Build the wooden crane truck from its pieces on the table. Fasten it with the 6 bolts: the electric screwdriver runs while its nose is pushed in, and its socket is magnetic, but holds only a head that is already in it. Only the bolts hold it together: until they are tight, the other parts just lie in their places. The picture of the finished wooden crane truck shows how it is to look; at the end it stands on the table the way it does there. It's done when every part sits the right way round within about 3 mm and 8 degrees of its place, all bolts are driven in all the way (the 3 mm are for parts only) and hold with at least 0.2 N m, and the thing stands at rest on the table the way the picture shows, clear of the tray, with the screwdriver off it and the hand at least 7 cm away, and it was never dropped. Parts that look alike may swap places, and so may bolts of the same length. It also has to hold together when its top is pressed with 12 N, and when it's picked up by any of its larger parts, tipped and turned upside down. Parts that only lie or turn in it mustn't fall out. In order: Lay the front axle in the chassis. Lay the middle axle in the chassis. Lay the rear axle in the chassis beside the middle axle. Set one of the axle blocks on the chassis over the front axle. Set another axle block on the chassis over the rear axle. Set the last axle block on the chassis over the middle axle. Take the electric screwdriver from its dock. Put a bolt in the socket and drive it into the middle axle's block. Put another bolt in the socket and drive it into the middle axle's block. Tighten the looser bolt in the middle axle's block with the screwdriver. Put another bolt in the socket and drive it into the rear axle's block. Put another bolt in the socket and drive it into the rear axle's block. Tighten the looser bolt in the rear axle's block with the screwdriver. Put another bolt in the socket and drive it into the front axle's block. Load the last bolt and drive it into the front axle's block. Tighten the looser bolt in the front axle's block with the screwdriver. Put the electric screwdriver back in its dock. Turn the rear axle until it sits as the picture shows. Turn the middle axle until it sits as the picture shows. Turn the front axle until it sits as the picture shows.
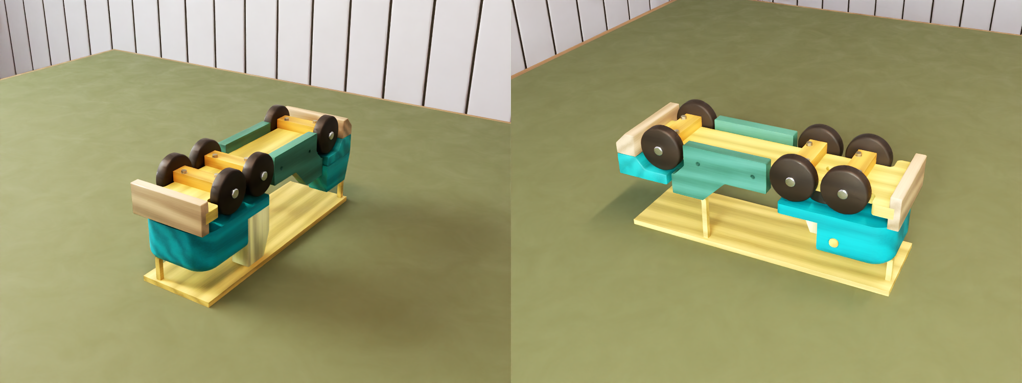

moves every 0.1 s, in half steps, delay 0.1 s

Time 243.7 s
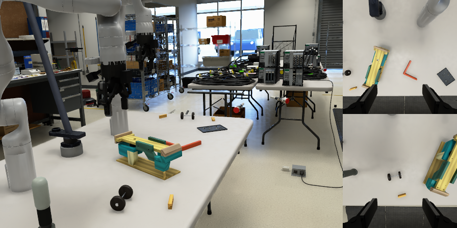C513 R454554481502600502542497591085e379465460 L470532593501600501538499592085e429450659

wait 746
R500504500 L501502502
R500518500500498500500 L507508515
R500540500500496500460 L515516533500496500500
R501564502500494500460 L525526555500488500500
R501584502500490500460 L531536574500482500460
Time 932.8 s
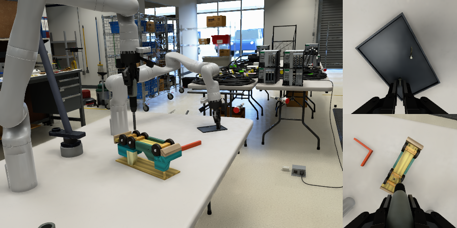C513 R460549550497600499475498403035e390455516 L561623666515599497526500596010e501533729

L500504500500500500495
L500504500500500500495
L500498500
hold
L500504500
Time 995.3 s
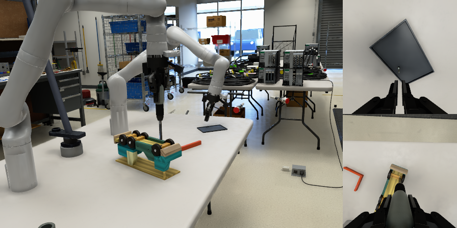C513 R487552524497600499460498408034e409463512 L547613675473596508471500404008e504496694

R500490500
R500494500
hold
hold
hold
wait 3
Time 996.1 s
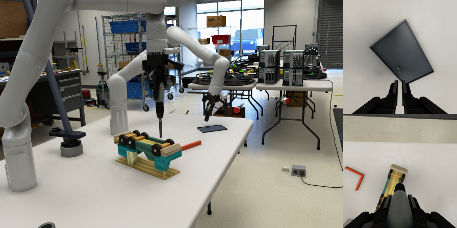C513 R487550524497600499460498408034e409463512 L547613675473596508471500404008e504496694

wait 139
L500506500
L500518500500498500500
L500530500500496500500
L500532500
L500524500
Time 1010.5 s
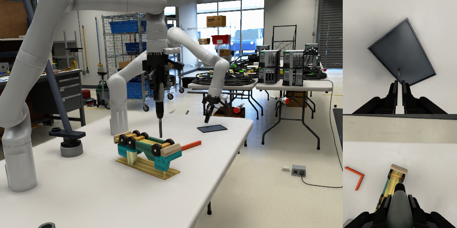C513 R487550524497600499460498408034e409463512 L547618675472596508473500404008e506498694

hold
hold
L500500500
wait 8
L500502500
L500504500
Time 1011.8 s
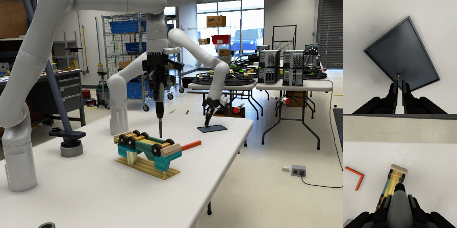C513 R487550524497600499460498408034e409463512 L547620675473596508473500404008e506499694

L500506500
hold
L500502500
L500502500
L500504500
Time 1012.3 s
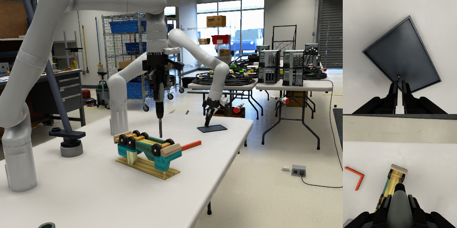C513 R487550524497600499460498408034e409463512 L547621675473596508473500404008e506500694

hold
L500504500
hold
L498504501
hold
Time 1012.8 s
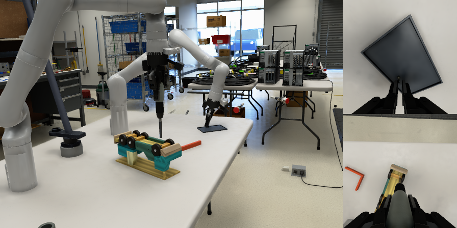C513 R487550524497600499460498408034e409463512 L547622675472596508473500404008e507500694

L500502500
L502502499
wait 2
L500500500
hold
Le502472442
